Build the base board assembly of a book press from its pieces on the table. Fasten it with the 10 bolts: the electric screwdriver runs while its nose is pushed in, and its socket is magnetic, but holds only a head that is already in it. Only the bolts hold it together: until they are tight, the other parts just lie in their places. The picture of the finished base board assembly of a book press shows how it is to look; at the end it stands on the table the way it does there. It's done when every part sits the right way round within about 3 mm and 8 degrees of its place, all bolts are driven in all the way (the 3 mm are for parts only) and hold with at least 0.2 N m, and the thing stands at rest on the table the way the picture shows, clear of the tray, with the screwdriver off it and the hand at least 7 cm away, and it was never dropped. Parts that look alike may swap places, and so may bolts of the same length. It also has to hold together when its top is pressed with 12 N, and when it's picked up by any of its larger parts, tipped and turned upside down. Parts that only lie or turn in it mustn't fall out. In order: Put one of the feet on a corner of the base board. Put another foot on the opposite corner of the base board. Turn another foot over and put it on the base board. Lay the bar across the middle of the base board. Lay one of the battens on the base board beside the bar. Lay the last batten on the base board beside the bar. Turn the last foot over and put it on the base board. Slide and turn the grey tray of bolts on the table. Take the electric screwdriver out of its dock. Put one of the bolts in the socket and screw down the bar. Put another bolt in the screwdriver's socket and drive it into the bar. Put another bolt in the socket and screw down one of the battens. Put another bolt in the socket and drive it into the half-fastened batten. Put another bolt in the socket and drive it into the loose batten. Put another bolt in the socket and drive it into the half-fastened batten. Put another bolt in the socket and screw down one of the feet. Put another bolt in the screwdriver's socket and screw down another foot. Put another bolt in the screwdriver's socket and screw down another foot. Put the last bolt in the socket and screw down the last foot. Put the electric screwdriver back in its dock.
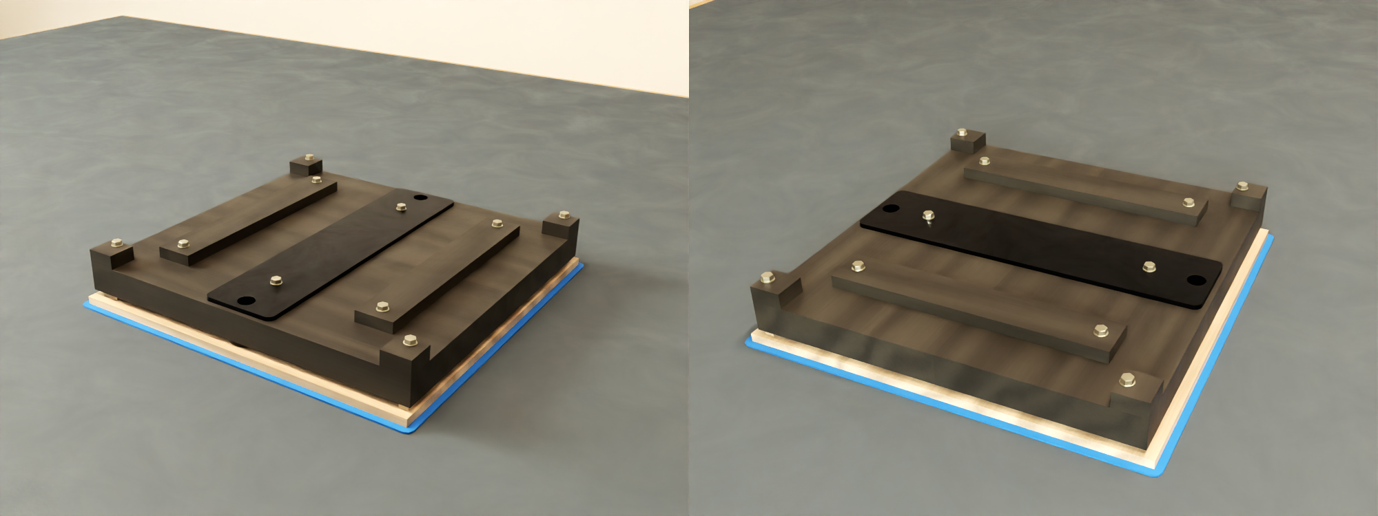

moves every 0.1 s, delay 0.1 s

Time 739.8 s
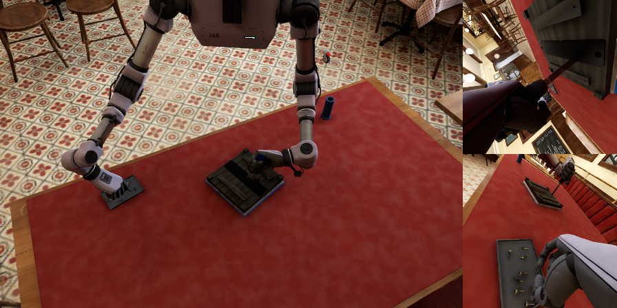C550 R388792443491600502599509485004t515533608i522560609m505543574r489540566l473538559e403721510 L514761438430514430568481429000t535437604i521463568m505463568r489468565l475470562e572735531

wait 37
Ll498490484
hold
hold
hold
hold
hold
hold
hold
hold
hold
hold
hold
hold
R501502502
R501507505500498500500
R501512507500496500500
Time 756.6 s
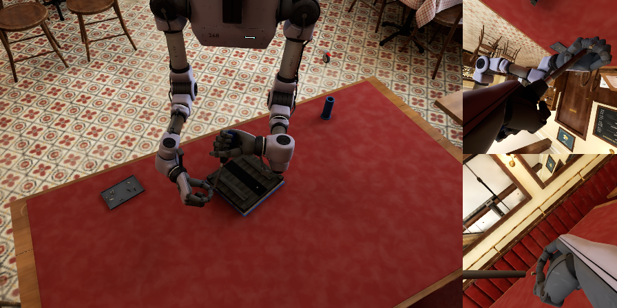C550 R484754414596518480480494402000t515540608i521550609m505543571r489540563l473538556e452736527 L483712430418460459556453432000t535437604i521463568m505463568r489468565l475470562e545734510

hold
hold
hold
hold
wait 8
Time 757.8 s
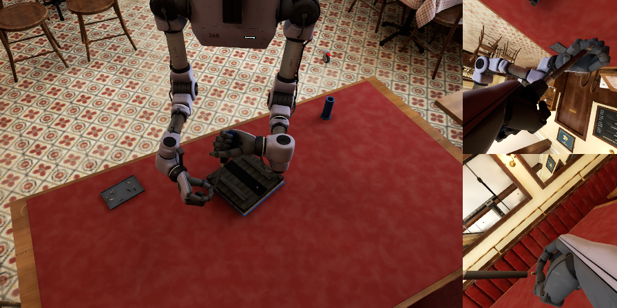C550 R484754414596518480480494402000t515540608i521550609m505543571r489540563l473538556e452736528 L483712430418460459556452433000t535437604i521462568m505463568r489468565l475470562e545734509

hold
hold
hold
hold
Li501492491
hold
hold
hold
hold
hold
hold
hold
Lr499492486
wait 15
Li501493491
hold
R501498501499499499500
R501497502498498498500
R501497503498498497500
R501497503498498497500
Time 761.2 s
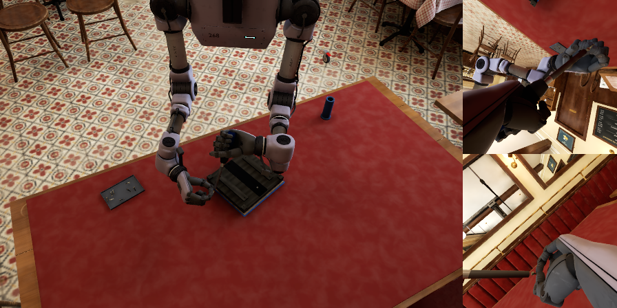C550 R484753415597516481482493402000t515540608i521550609m505543571r489540563l473538556e451736528 L483712430418460459556452433000t535437604i521462568m505463568r489468565l475470562e545734509

R502498502499498498500
R501498501
hold
R500499500
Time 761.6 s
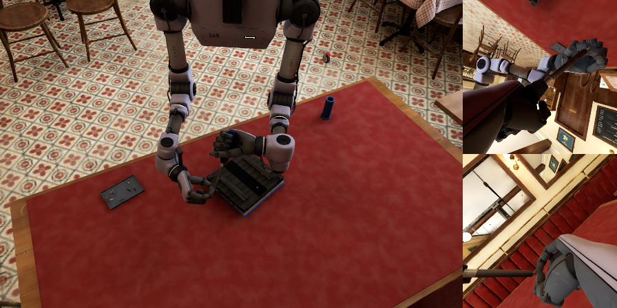C550 R485752415598513483484492402000t515540608i521550609m505543571r489540563l473538556e450736528 L483712430418460459556452433000t535437604i521462568m505463568r489468565l475470562e545734509

hold
R501499499
R501500500
hold
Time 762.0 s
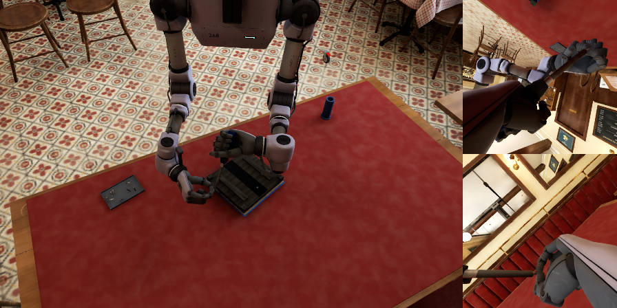C550 R485751415598513483484492402000t515540608i521550609m505543571r489540563l473538556e450736528 L483712430418460459556452433000t535437604i521462568m505463568r489468565l475470562e545734509

R500500501
R500500501
R499500501
R499500500
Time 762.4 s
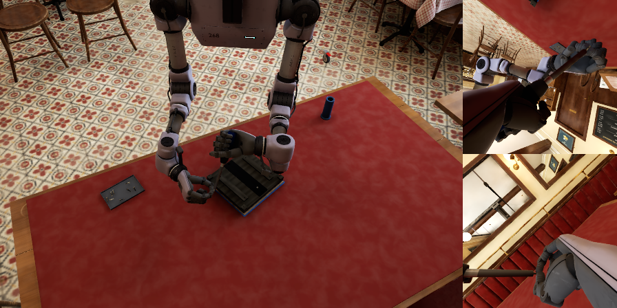C550 R485752416598513483484492402000t515540608i521550609m505543571r489540563l473538556e450736528 L483712430418460459556452433000t535437604i521462568m505463568r489468565l475470562e545734509

R500499499
hold
R501499500
hold
hold
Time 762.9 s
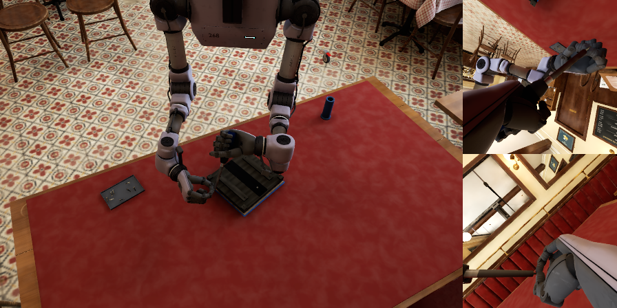C550 R485751416598513483484492402000t515540608i521550609m505543571r489540563l473538556e450736528 L483712430418460459556452433000t535437604i521462568m505463568r489468565l475470562e545734509

hold
hold
hold
hold
hold
hold
hold
hold
hold
hold
hold
hold
hold
hold
hold
Li501493490
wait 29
Li501493491
hold
hold
hold
hold
hold
hold
hold
hold
hold
hold
hold
Ri500497498
Rt500501500i500499499
Rt500499500i500501500
hold
Rt500498500i500501500
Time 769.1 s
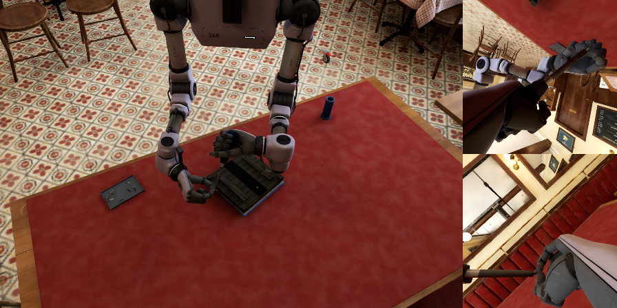C550 R485751416598513483484492402000t515539608i521551609m505543571r489540563l473538556e451736528 L483712430418460459556452433000t535437604i521463568m505463568r489468565l475470562e545734509

Ri500502500
Rt500496500i500504500
Rt501493500i501509500m500500502r500500502l500500502
Rt501495500
Rm500500502r500500502l500500502
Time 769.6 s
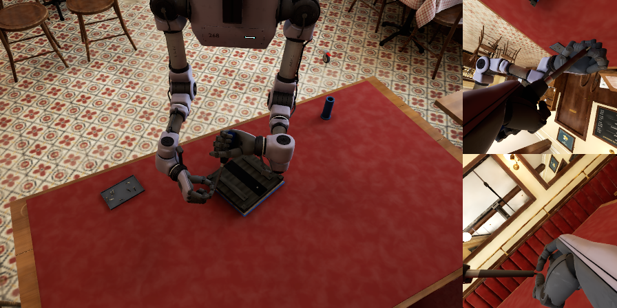C550 R485751416598513483484492402000t515535608i522556609m505543571r489540563l473538557e451736528 L483712430418460459556452433000t535437604i521463568m505463568r489468565l475470562e545734509

Rm500500502
Rr500500501l500500501
R499500500
R493501500 L503500499
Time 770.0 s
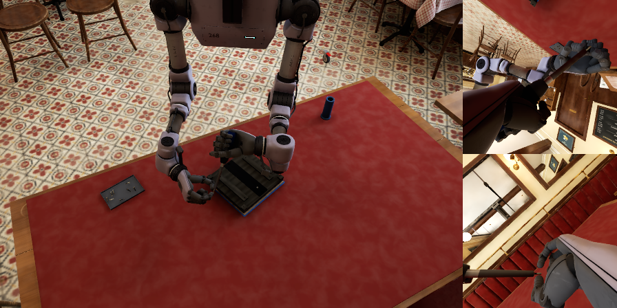C550 R485751416598513483484492402005t516532608i522561609m505543574r489540565l473538559e451736528 L483712430418460459556452433000t535437604i521463568m505463568r489468565l475470562e545734509

R487501501 L506500499
R484502502500499502500 L506502500501500499500
R481504504500498505500 L505504503502500499500
R475507508499497509500 L503507508503500498500
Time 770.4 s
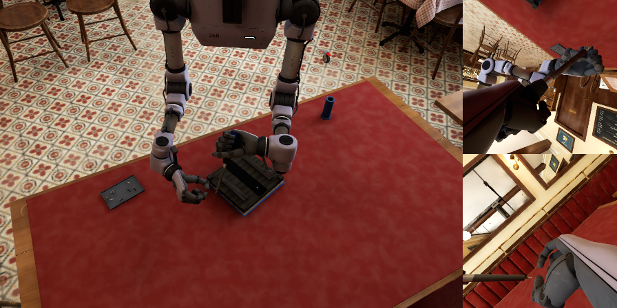C550 R480752416598514484485492402005t516532608i522561609m505543574r489540566l473538559e446736528 L485713430418461459556452432000t535437604i521463568m505463568r489468565l475470562e547734509

R468510513499495514500 L502510513505500497500
R461512518499493518500 L501514518507500496500
R458513519498493520500 L500517520508500495500
R457514520498492521500 L500519523510500494500
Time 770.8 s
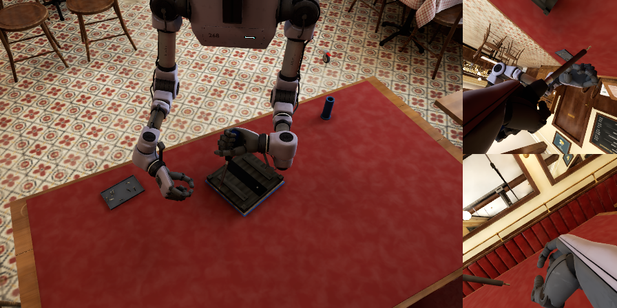C550 R464757423593537491496488401005t516532608i522561609m505543574r489540566l473538559e433736531 L486718436416469456554456428000t535437604i521463568m505463568r489468565l475470562e549735515

R458513520499492520500 L500520525511500493500
R458513520499493520500 L500520525511500493500
R458514520498492521500 L500521525511500494500
R459513520498492521500 L500521525510500494500
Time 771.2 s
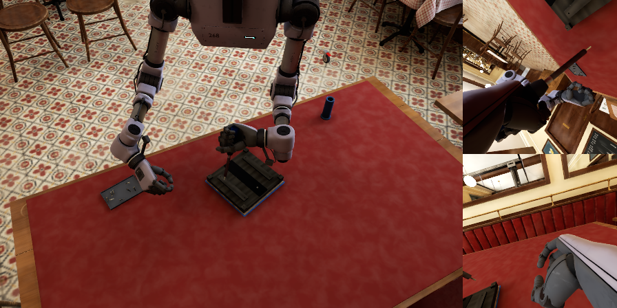C550 R445764432577563500511486402005t516532608i522561609m505543574r489540566l473538559e417732536 L486728447414484452550463422000t535437604i521463568m505463568r489468565l475470562e549736526

R459513519499492521500 L500520525510500493500
R459514520499492521500 L500521525511500493500
R459515521499492521500 L500520525511500494500
R458516521499492521500 L501519523510500494500
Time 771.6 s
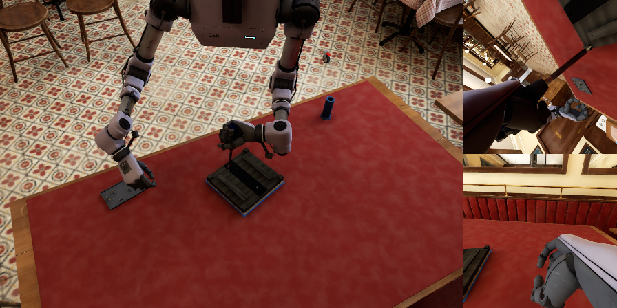C550 R426771441553584506526490404005t516532608i522561609m505543574r489540566l473538559e405727540 L486738458413499450548471417000t535437604i521463568m505463568r489468565l475470562e549736537

R458515521498492521500 L501518520509500494500
R460515520498493521500 L501516515507500495500
R459516520499493521500 L500514511505500497500
R459517520499492521500 L501513507503500498500
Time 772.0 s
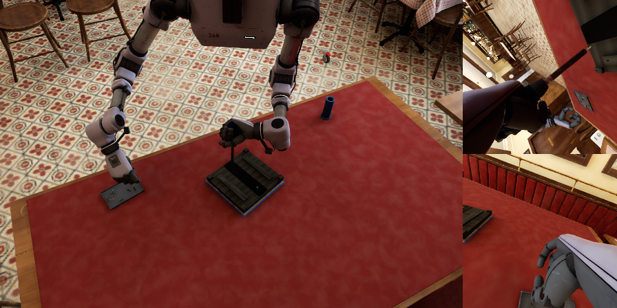C550 R407778450524597508539498408005t516532608i522561609m505543574r489540566l473538559e397721546 L486746466414511451546478414000t535437604i521463568m505463568r489468565l475470562e549734544

R461518519499493520500 L500513504502500498500
R473522514499495514500 L500513502
R484525509499497509500 L501513500
R494522504500499504500 L501511499
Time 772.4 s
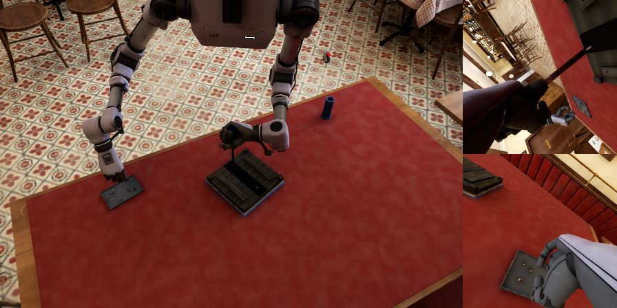C550 R391787458499600508547508412005t516532608i522561609m505543574r489540566l473538559e394718551 L486752467414514451546479414000t535437604i521463568m505463568r489468565l475470562e550734546

R499515500 L500507500
R500507499500500501500 L499503500
L500501500
R500500500
